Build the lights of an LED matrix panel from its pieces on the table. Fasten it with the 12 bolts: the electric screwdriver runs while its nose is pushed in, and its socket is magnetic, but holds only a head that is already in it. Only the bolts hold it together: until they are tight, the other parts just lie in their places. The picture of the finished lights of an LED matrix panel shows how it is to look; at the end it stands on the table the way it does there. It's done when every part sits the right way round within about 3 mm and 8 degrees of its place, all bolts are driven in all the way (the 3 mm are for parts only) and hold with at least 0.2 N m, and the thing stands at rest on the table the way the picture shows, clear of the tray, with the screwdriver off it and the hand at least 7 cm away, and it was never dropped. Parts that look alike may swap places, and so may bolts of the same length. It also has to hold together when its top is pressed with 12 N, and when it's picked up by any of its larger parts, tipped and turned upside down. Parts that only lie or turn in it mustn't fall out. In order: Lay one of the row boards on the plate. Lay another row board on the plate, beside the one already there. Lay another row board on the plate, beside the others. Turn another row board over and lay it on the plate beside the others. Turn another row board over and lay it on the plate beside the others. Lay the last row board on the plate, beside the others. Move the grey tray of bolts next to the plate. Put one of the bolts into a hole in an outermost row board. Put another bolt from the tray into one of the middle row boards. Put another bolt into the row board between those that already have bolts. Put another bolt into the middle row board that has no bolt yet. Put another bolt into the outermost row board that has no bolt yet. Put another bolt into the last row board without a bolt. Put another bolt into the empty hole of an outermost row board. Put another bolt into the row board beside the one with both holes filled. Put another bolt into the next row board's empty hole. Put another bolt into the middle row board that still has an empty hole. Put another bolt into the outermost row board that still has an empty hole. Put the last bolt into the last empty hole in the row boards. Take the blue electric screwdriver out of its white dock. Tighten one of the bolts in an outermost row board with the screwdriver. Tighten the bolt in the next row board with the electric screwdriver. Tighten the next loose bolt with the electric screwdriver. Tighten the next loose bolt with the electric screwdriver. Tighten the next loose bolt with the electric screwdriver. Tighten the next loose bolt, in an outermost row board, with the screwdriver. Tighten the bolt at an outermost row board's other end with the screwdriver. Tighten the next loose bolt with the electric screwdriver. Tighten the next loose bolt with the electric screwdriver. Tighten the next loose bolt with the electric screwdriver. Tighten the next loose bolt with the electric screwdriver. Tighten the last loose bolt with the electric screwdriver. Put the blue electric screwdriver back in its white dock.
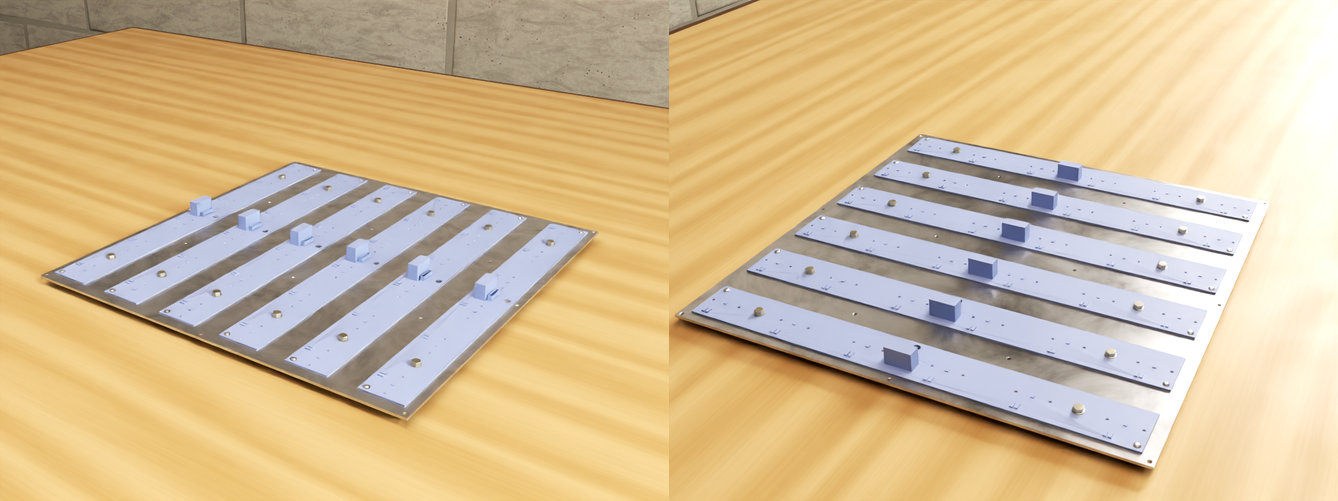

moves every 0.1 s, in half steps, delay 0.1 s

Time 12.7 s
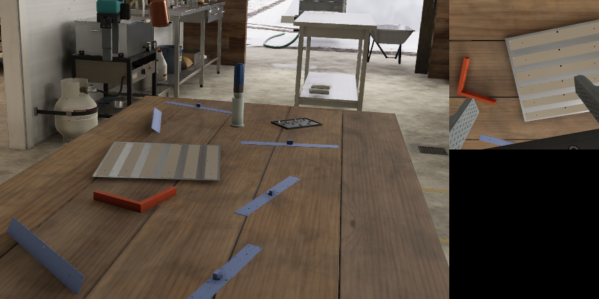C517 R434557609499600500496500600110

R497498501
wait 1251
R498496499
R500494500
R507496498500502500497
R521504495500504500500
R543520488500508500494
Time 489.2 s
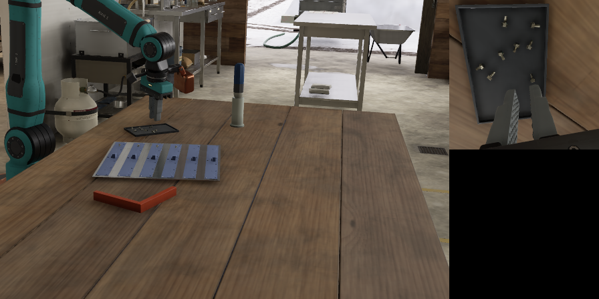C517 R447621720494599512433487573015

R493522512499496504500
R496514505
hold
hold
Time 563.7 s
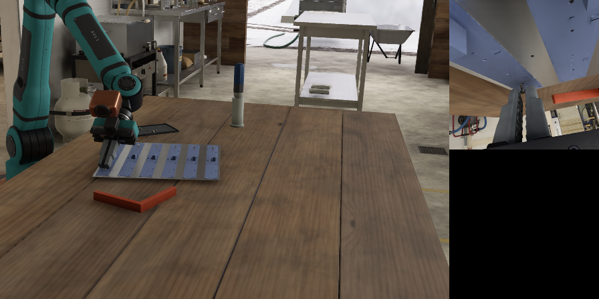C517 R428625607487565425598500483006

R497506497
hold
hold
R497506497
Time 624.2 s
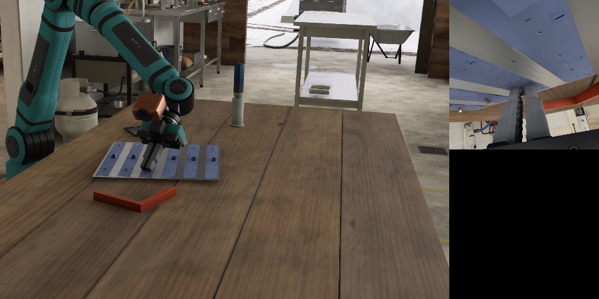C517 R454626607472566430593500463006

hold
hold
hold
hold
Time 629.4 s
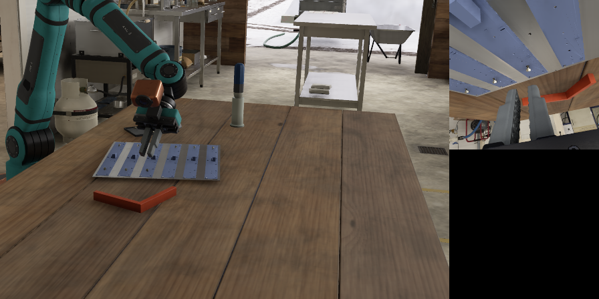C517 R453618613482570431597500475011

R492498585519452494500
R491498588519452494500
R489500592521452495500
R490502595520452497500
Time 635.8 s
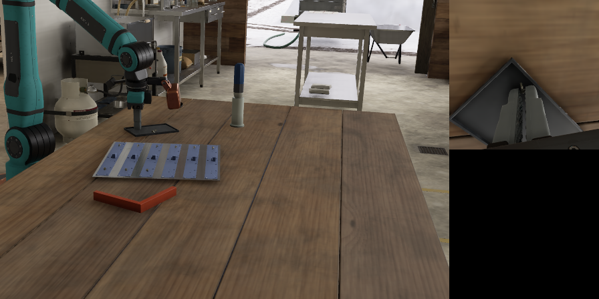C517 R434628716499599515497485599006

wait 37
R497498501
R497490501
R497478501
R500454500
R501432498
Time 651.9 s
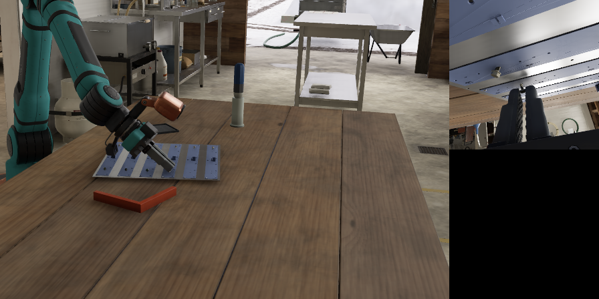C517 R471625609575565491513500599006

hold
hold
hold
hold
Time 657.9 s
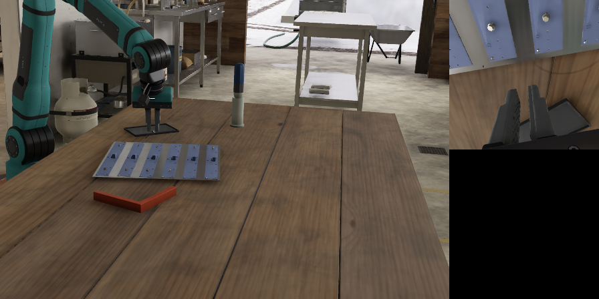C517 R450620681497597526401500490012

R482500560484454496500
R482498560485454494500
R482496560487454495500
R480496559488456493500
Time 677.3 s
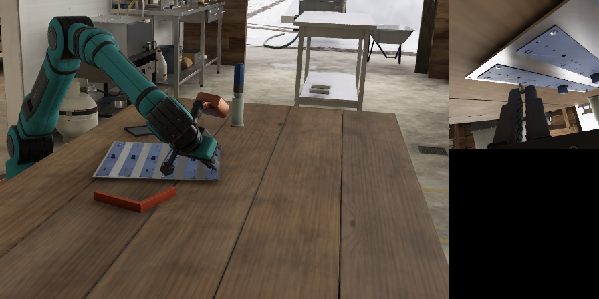C517 R497623612542565564417499556006

R496502500
R497500501
R497500501
R497502501
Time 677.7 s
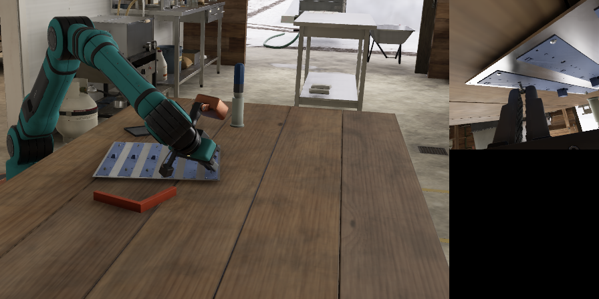C517 R496624611542565564417499556006

hold
hold
R499500502
R500500504
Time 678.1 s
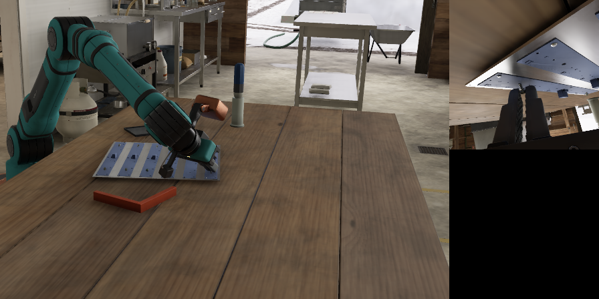C517 R496625611542565564417499556006

hold
R500502504
R499500502
R498500499
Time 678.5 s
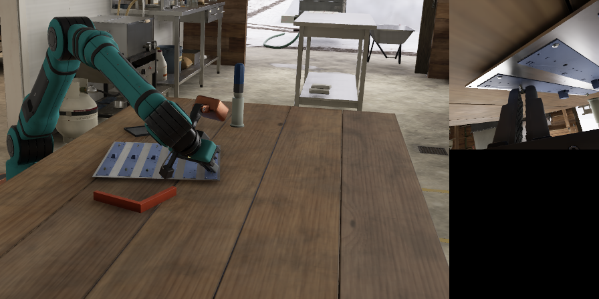C517 R496625611542565564417499556006

hold
hold
hold
hold
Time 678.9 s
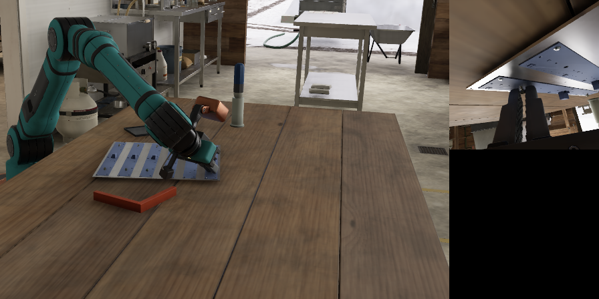C517 R496626611542564564417499556006

hold
hold
hold
hold
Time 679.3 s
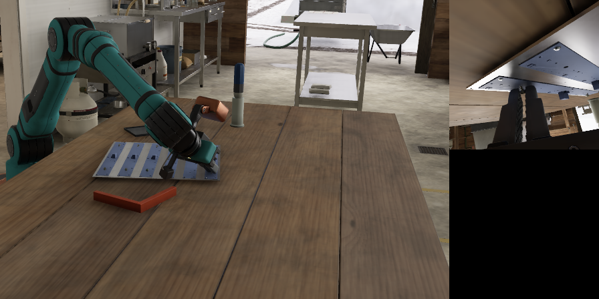C517 R496626611542565564417499556006

hold
hold
hold
hold
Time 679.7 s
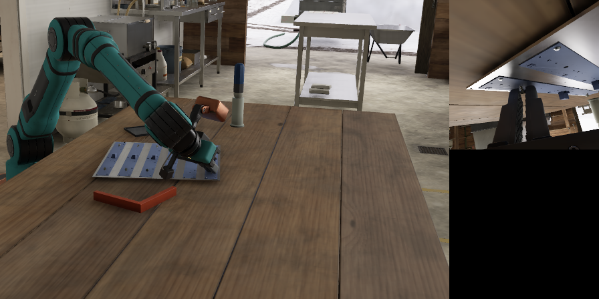C517 R496626611542564564417499556006

hold
hold
hold
hold
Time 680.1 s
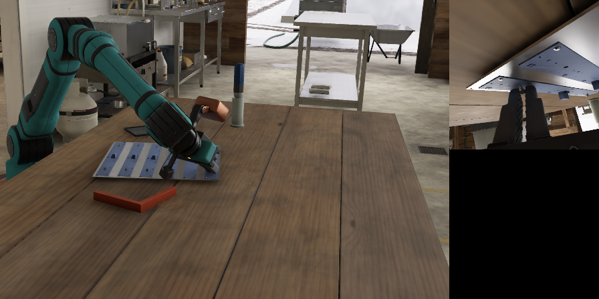C517 R496626611542564564417499556006

hold
hold
hold
hold
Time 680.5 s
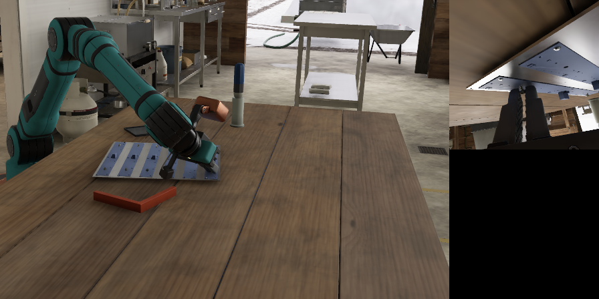C517 R496626611542564564417499556006

hold
hold
hold
hold
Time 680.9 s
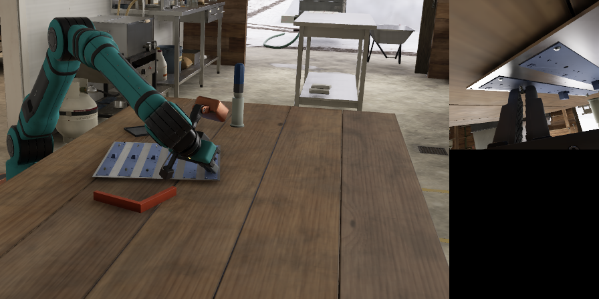C517 R496626611542564564417499556006

hold
hold
hold
hold
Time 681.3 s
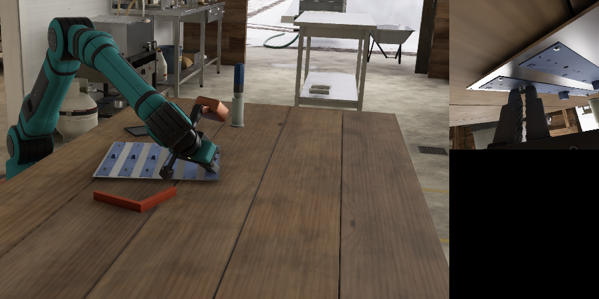C517 R496626611542564564417499556006

R497496501500500500509
hold
R497496501500500500515
R497496501500500500505
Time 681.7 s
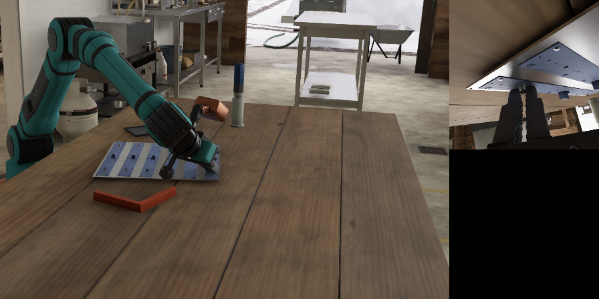C517 R496625611542564564417499556006

R499484504
R499464504
R497448507498502499500
R494446515496504500500
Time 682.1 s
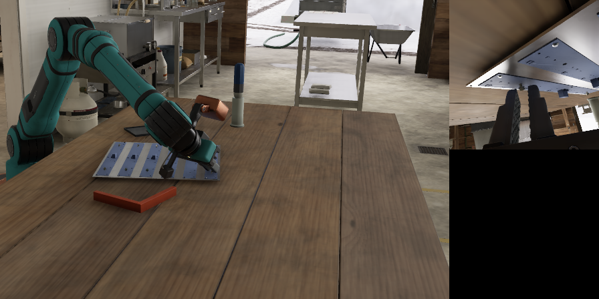C517 R496624611542564564417499556011

R488458532492510504500
R478476560487518506500
R466490586483526511500
R457496605480532514500
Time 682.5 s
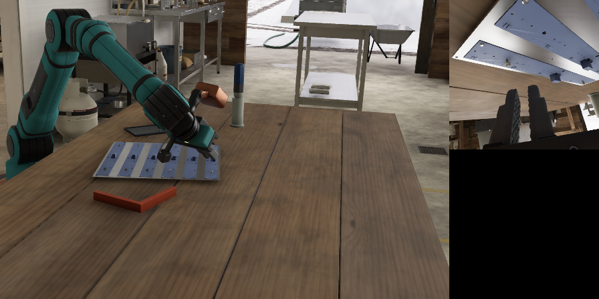C517 R496618614543566561419500558011

R452500612477536515500
R450502616477538517500
R452502619476538519500
R449502620477536521500
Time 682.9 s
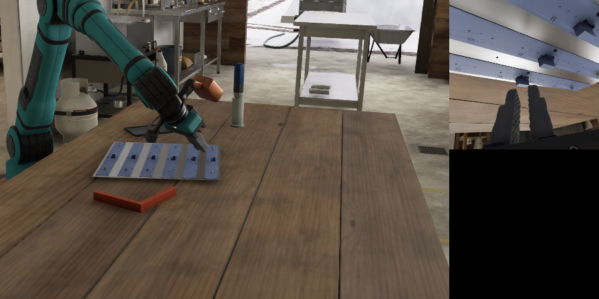C517 R489618630548575545430501572011

R446502621477536521500
R445504618479536522500
R445504618481536523500
R445502618483536523500
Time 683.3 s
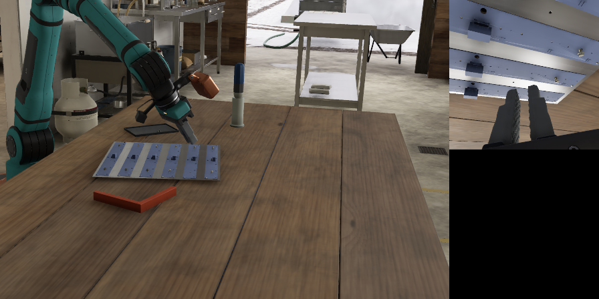C517 R480619652545586523449504586011

R445500620483536523500
R444500622483536523500
R441500625485536524500
R438498626486536525500
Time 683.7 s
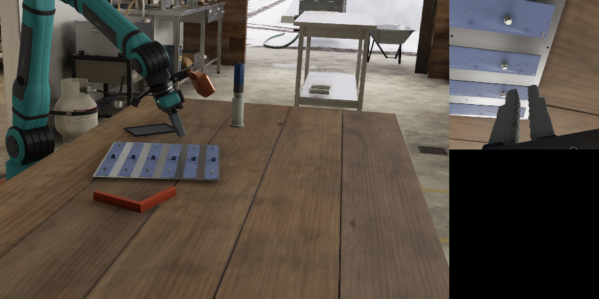C517 R472620668537593508464507593011

R436496626488534526500
R438498626490534526500
R442500621490534526500
R447504608493530525500
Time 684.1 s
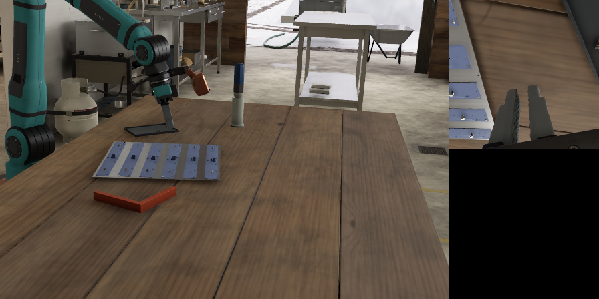C517 R461620691522597493484511598011

R455510586494524521500
R469520559497516514500
R483526534499510508500
R494522517
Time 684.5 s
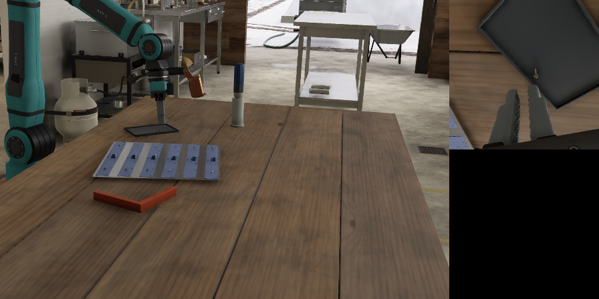C517 R454621705509599487496513599011

R497516507
hold
hold
hold
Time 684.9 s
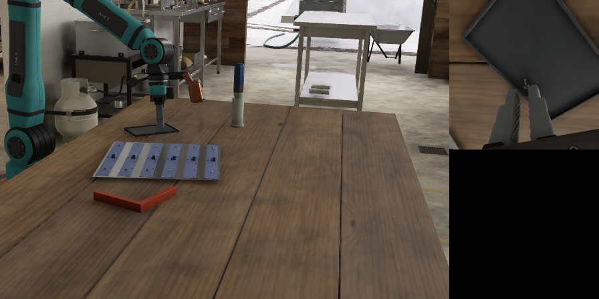C517 R453625708506599487499514599011

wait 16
R499498502500502500500
R499500502500504500500
R501502503
R501504503500504500500
R500508504
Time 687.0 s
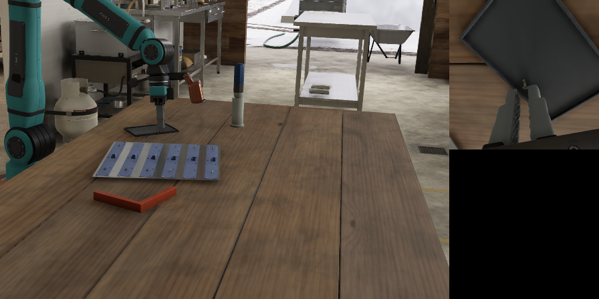C517 R453626708506599487500513599011

R500508504
R499510502
R497508501
R497504501
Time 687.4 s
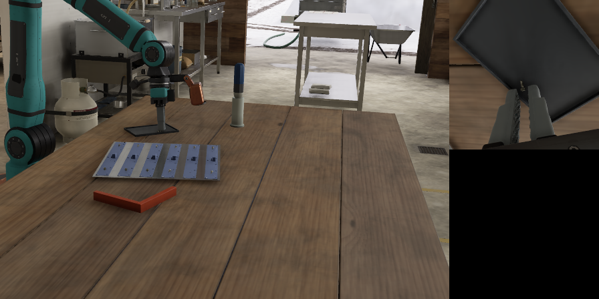C517 R454627709506599487501513599011

R499500504
hold
R499498502500500500489
hold
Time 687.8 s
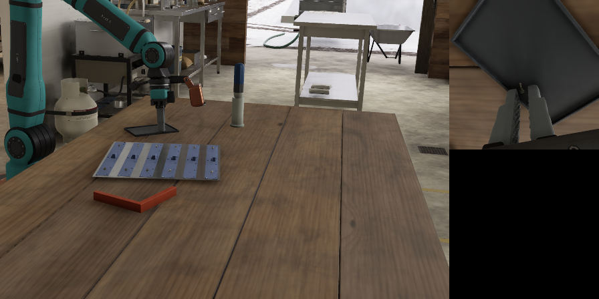C517 R454628709506599487501513599011

hold
hold
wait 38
R497486501
R499474502
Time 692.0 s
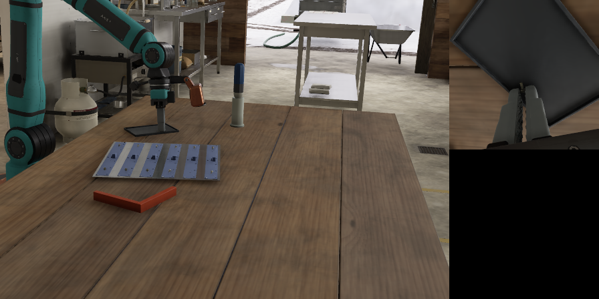C517 R454628709506599487501513599006

R499450502
R501434498501500498500
R505438481500502494500
R513456460502502490500
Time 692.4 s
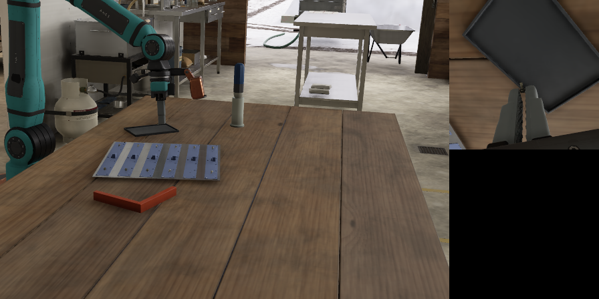C517 R454621709506599487501513599006

R523478427502502484500
R531492399504502478500
R537498377504502472500
R541500366503502469500
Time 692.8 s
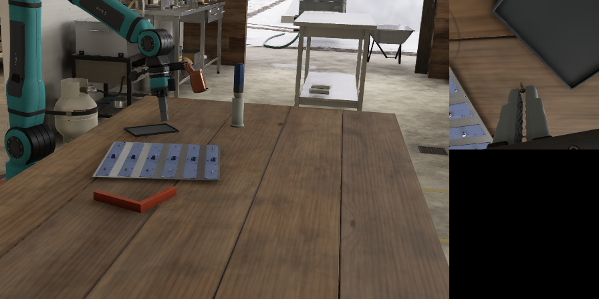C517 R458617697515598489504511599006

R543500362502502467500
R544500358502502467500
R540498357502500467500
R537494356502500467500
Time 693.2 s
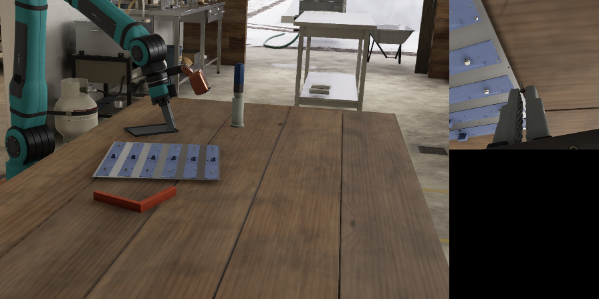C517 R466618675532594491506507600006

R533494359502500467500
R531492360502502467500
R534492363502502467500
R534492363501500468500
